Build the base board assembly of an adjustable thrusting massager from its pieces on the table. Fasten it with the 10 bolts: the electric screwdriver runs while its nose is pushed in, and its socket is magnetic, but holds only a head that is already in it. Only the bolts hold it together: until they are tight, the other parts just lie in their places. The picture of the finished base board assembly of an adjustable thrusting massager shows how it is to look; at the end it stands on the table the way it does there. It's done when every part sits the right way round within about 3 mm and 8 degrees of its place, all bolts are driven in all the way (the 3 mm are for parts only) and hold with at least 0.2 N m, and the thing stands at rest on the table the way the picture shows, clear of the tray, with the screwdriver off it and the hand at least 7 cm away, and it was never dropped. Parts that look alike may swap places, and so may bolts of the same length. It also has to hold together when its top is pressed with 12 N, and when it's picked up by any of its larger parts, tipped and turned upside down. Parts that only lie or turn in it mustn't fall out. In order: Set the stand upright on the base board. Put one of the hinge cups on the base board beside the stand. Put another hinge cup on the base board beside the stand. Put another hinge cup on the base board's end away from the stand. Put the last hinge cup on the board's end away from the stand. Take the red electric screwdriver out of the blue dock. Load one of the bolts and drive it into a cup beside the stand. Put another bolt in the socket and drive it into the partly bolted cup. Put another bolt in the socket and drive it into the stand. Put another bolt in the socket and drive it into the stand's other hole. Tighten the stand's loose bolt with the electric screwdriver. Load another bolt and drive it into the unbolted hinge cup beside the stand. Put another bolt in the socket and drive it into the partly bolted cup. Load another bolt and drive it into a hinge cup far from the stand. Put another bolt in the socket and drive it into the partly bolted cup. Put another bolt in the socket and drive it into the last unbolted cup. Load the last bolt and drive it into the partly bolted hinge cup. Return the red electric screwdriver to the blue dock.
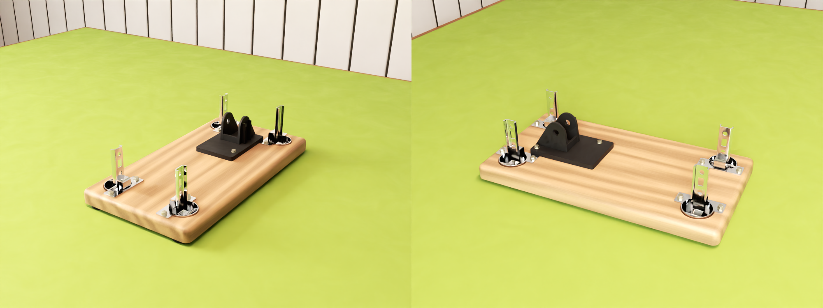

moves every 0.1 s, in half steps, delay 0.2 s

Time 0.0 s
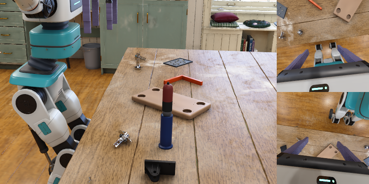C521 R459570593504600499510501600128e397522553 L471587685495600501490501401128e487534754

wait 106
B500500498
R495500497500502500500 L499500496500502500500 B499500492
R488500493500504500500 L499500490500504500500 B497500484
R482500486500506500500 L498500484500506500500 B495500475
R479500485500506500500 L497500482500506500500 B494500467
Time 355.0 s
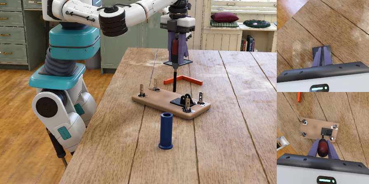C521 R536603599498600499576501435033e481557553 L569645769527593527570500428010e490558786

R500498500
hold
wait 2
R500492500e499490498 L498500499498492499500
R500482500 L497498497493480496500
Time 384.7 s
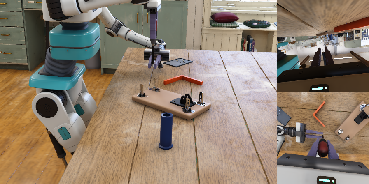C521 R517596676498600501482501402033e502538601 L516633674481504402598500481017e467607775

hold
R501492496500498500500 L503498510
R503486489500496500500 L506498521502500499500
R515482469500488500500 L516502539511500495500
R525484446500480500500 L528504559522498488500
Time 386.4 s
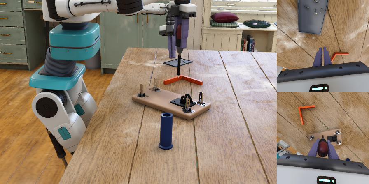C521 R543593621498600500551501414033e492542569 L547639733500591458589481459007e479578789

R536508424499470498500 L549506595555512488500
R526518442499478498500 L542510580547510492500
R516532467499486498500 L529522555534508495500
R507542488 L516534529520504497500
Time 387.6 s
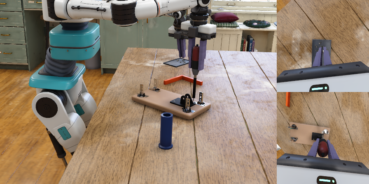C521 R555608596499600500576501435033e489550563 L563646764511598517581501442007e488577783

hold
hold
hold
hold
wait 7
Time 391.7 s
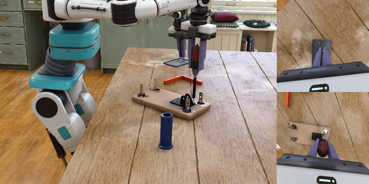C521 R555608596499600500576501435033e489550563 L563646764511598517581501442007e488577783

R504506501498498501500
R502502501
R499502502500500500500
hold
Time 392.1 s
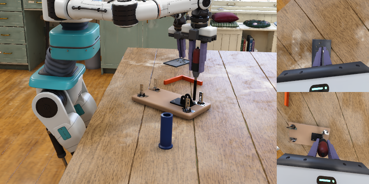C521 R556611596498600499576501436033e490551564 L563646764511598517581501442007e488577783

R496500501
R496500499
R497500497
R499500496
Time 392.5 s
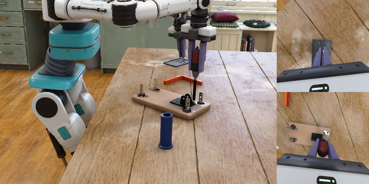C521 R555611597499600499576500435033e490551563 L563646764511598517581501442007e488577783

R501500496
R503500497
hold
R503498503
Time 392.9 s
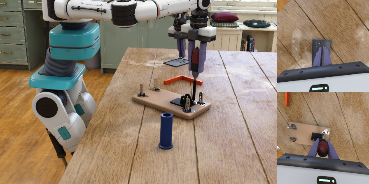C521 R555611596498600500576501435033e489551563 L563646764511598517581501442007e488577783

R501496504
hold
R499498502
R498500501
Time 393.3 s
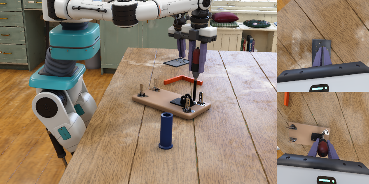C521 R556611596498600499576501435033e490551564 L563646764511598517581501442007e488577783

R498500499
R499500498
R502500499
R502500501
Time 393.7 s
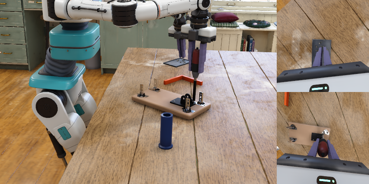C521 R555611596498600499576501435033e489551563 L563646764511598517581501442007e488577783

R501500504
R499500504
R496500501
R496500499
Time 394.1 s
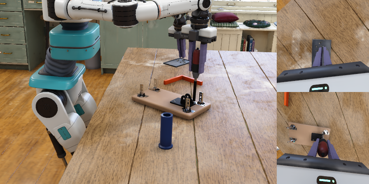C521 R556612597498600499576501435033e490551564 L563646764511598517581501442007e488577783

R497500497
R499500496
R501500498
R502500499
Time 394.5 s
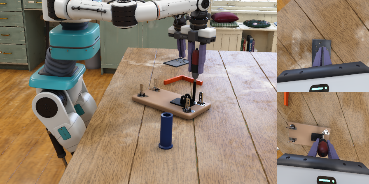C521 R555612596499600499576501435033e489552563 L563646764511598517581501442007e488577783

R502500501
R502500501
R501500502
R499500502
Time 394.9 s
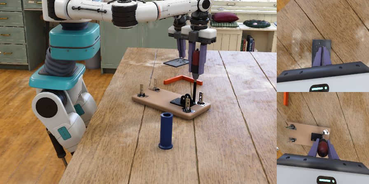C521 R556613596498600499576501435033e490552563 L563646764511598517581501442007e488577783

R499500502
hold
R498500501
hold
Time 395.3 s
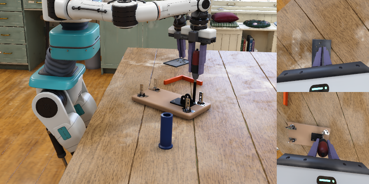C521 R555613597498600499576500435033e490552564 L563646764511598517581501442007e488577783

R499500498
hold
R500500500
hold
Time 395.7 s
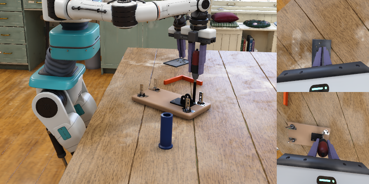C521 R555613596499600499576501435033e489552563 L563646764511598517581501442007e488577783

hold
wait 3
Re501528504
Le499498502
R500502500
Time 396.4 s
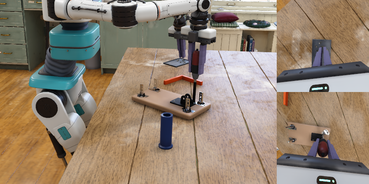C521 R555613596499600499576500435033e489552563 L563646764511598517581501442007e488577783

R500506500
R500508500
R500510500
hold
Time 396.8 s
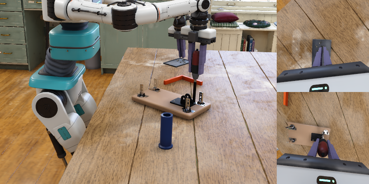C521 R555613596499600499576501435033e490554563 L563646764511598517581501442007e488577783

R500508500
R499510498
hold
hold
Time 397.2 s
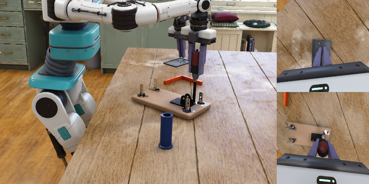C521 R556613597499600499576501435033e490554564 L563646764511598517581501442007e488577783

R500510500
hold
hold
hold
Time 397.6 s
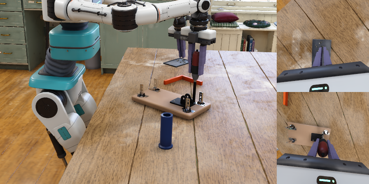C521 R555614597498600499576501435033e490555564 L563646764511598517581501442007e488577783

hold
hold
R499512498
hold
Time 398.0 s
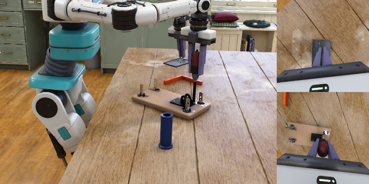C521 R555614597499600499576501435033e490555564 L563646764511598517581501442007e488577783

hold
hold
hold
hold
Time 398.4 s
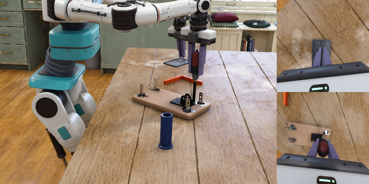C521 R555614597498600499576501435033e490555564 L563646764511598517581501442007e488577783

hold
R499510498
hold
hold
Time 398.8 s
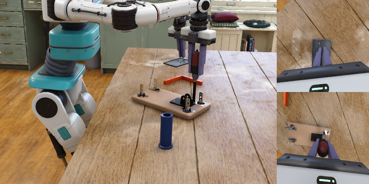C521 R555614597499600499576501435033e490555564 L563646764511598517581501442007e488577783

R499512498
hold
hold
hold
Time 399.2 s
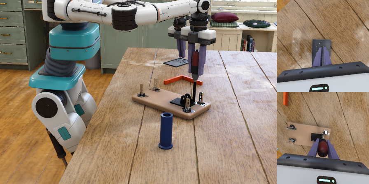C521 R555614597499600499576501435033e490555563 L563646764511598517581501442007e488577783

hold
hold
hold
R501510498
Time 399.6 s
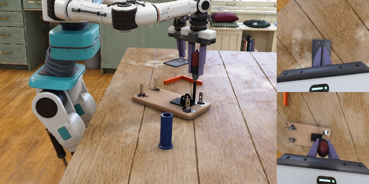C521 R555614597499600499576501435033e490555563 L563646764511598517581501442007e488577783

hold
R499512498
hold
hold
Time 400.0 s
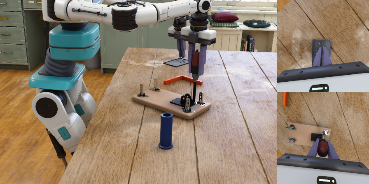C521 R556614597498600500576501435033e490555564 L563646764511598517581501442007e488577783

R500510500
R500510500
hold
R500512500
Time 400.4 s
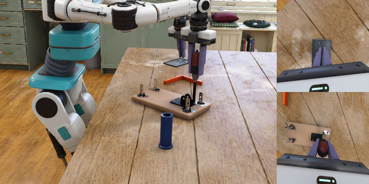C521 R555614596499600499576500435033e490555564 L563646764511598517581501442007e488577783

hold
R500510500
hold
hold
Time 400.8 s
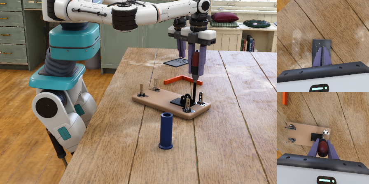C521 R555614596498600499576500435033e490555564 L563646764511598517581501442007e488577783

hold
hold
Re501526502
hold
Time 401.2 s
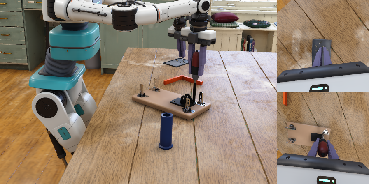C521 R555614596498600499576500435033e490555564 L563646764511598517581501442007e488577783

hold
R500506500
R500504500
R500500500
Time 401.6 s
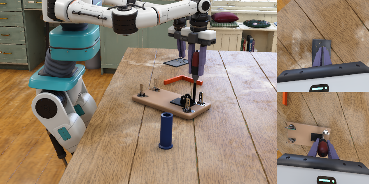C521 R555614596498600499576501435033e490558564 L563646764511598517581501442007e488577783

R500494500
R499492502
R499486502
R500480500
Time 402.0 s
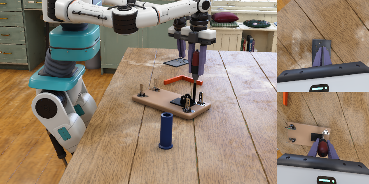C521 R555613596498600499576501435033e490557564 L563646764511598517581501442007e488577783

R500480500
R500488500
hold
R500496500
